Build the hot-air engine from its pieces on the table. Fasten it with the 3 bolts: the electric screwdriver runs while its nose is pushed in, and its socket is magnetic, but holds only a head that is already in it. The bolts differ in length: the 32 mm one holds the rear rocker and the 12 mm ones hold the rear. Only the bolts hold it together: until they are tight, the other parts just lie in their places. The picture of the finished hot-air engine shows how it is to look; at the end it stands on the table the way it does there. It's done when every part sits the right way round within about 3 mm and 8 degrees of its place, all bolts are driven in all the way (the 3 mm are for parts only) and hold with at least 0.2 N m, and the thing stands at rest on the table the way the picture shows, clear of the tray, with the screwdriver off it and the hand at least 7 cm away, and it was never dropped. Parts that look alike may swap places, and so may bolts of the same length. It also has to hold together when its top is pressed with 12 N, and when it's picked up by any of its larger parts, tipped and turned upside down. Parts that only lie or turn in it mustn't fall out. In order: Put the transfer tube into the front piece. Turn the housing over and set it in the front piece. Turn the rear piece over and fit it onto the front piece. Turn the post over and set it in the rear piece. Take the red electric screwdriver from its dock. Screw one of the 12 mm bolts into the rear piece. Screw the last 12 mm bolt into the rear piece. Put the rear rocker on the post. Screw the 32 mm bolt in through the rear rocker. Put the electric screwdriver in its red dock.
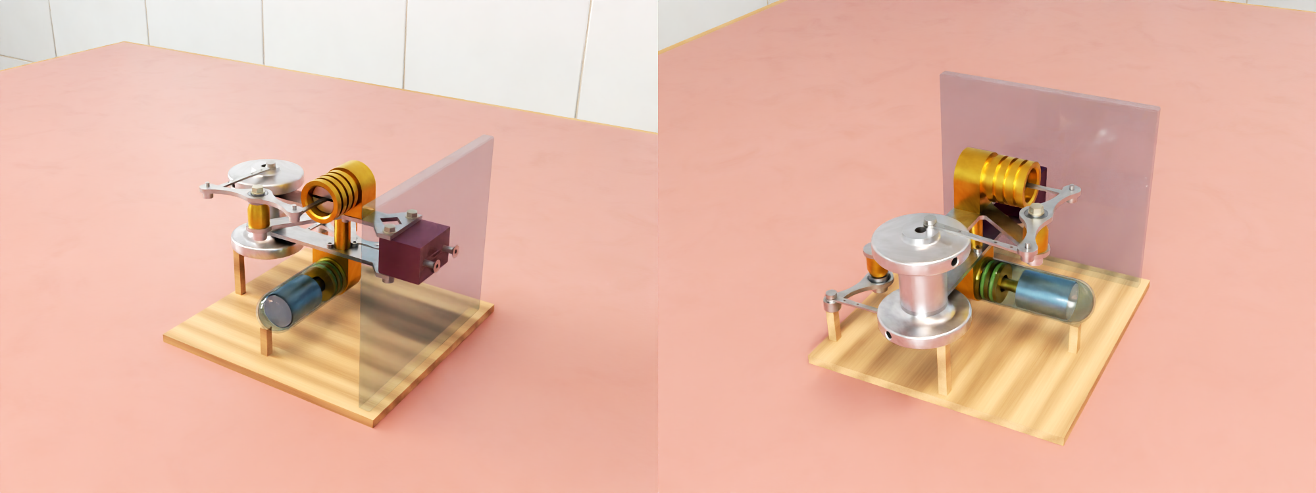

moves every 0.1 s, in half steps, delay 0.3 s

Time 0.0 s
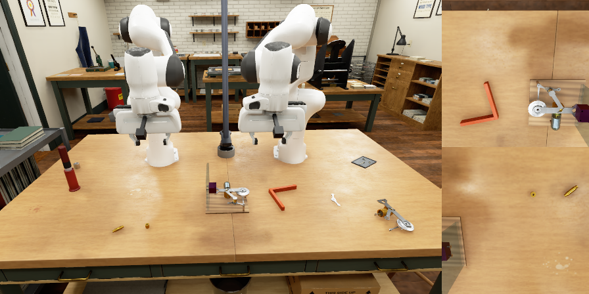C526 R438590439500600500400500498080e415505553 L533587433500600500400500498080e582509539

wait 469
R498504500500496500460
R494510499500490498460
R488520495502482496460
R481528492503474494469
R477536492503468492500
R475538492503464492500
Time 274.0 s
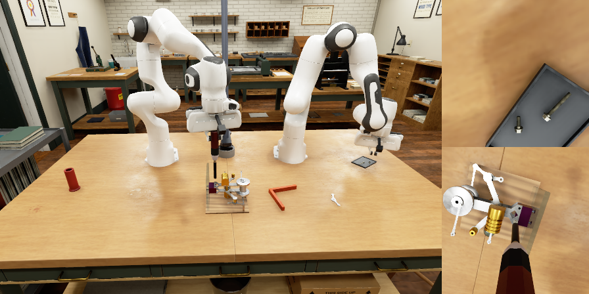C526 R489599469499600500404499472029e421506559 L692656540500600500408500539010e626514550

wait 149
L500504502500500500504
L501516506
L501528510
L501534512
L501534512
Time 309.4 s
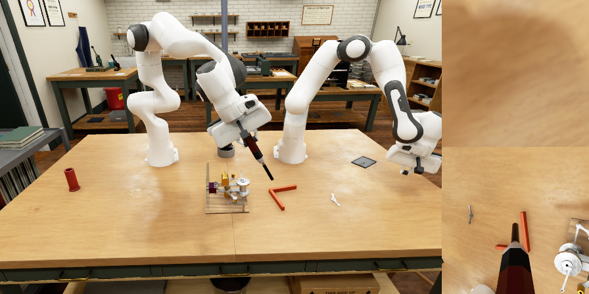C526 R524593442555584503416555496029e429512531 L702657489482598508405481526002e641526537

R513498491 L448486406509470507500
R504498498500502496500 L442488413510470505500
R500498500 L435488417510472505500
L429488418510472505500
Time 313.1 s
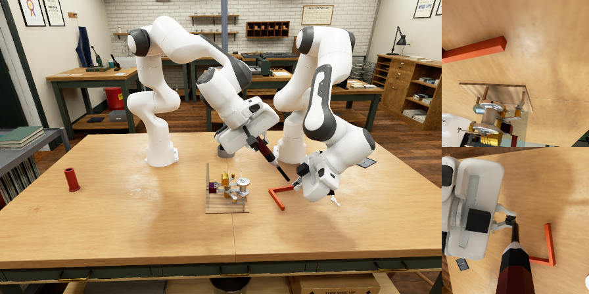C526 R529593438561580501420561498029e430514526 L561634440440576525481516403002e598518518

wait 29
L494494501
L488488499
L484484499
L486486499
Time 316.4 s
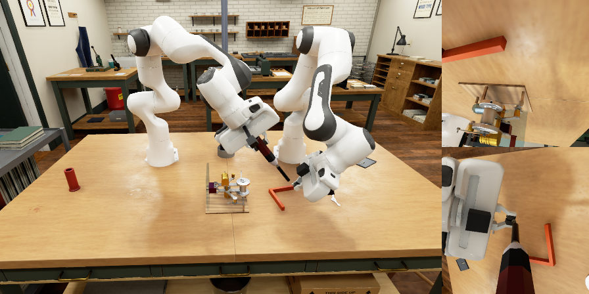C526 R529593438561580501420561498029e430514526 L561634440439576524482516403002e598518519

L490490499
L494492499
L496494498
L496492500
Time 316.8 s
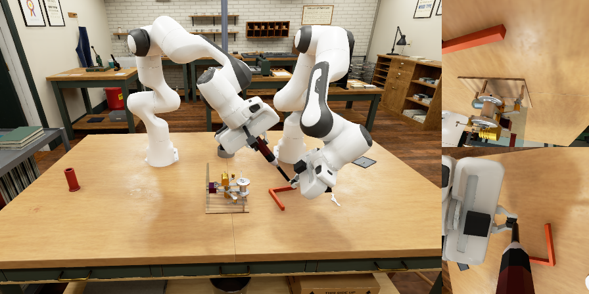C526 R529593438561580501420561498029e430514526 L557631440439576524482516403002e597517520

L496494500
L496494500
L496494500
L496492498
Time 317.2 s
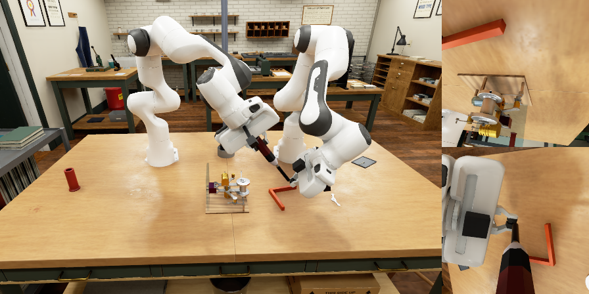C526 R529593438561579502421561498029e430514526 L557630439439576524482516403002e597516521

L494492499
L492492501
hold
hold
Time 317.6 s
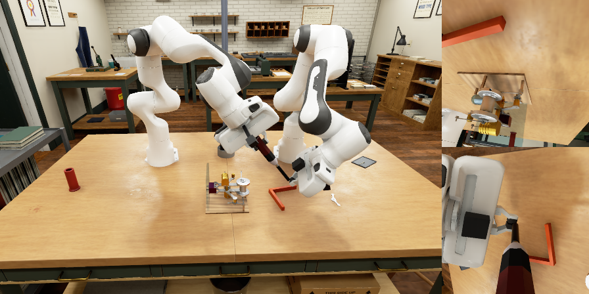C526 R528592438561579502421561498029e430514526 L556629439440576524482516403002e596516521

L498498500
L500502500
L502502500
L502502500
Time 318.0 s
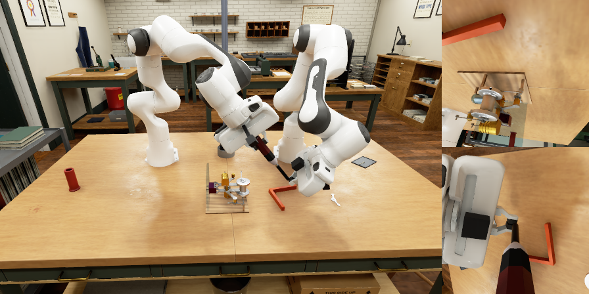C526 R528592438561579502421561498029e430514526 L556629439440576524482516403002e596516521

hold
hold
hold
hold
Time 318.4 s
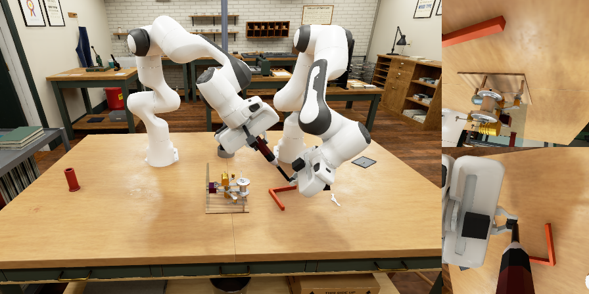C526 R529593438561579502421561498029e430514526 L556629439439576524482516403002e596516521

Le488500501
hold
L498498500500500500514
L500500500500500500512
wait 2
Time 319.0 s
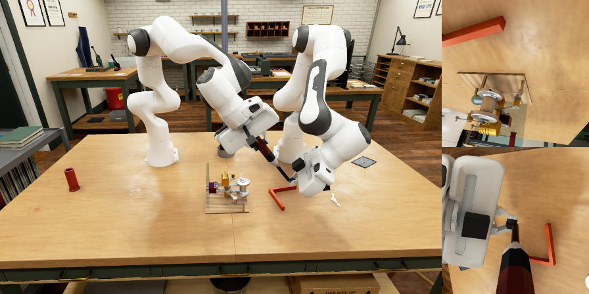C526 R529593438561579501421561498029e430514526 L556629439439576524482516403002e595516521

L500500500
hold
hold
hold
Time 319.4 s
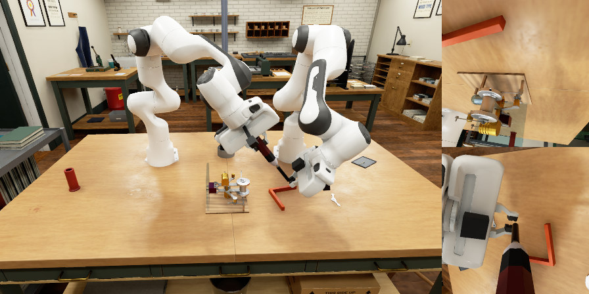C526 R529593438561580502420561498029e430514526 L556629439439576524482516403014e595516521

hold
hold
hold
hold
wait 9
